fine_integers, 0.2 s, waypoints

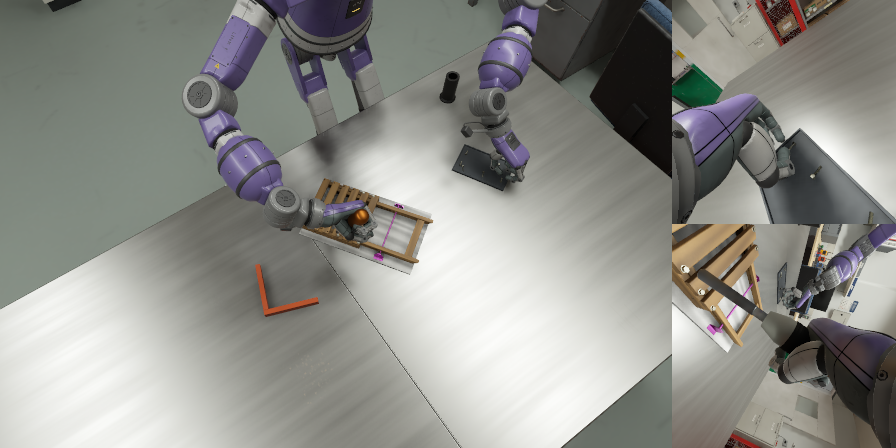R 566 -306 152, 88 23 -42, -27 96 -5, 0, tips 36 63 103, 20 37 70, 5 35 69, -9 32 63. L 554 140 10, 12 -1 -99, -97 -22 -11, 3, tips 17 -34 106, 18 -60 108, 7 -43 74, -10 -40 66. Base. Camera 899 -590 1100, -39 22 -89, 55 84 -3
56633,-30645,15223,-3084,19812,1307,0,3554,6307,10305,1981,3651,6965,548,3543,6903,-874,3194,6323,55379,13983,1041,-24037,19180,-1511,272,1731,-3388,10600,1815,-6016,10782,657,-4304,7437,-971,-4043,6563,0,0,0

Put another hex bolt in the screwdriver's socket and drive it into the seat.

56579,-30574,15242,-3090,19839,1316,0,3421,6549,10180,2081,4534,5646,545,4506,5668,-1074,4394,5323,55433,13606,30,-24115,18719,-1717,162,1719,-3436,10608,1811,-5941,10772,653,-4299,7415,-973,-4043,6572,22,-15,5
